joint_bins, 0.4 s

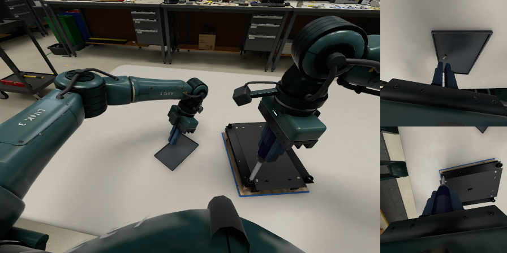R joints 97 39 -80 123 -77 100 -19, 343 -118 969, -1 -1 -100, 97 26 -1, 29. L joints 85 15 -104 67 -86 104 8, 472 145 796, -34 36 -87, -71 -70 -1, 6. Torso joints 317. Base. Head 10 45. Camera 110 14 1247, 70 12 -71, 17 -98 0

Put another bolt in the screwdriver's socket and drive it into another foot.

126 127 126 129 125 126 129 0 128 128 128 128 128 128 128 19 128 128 128 128 128 128
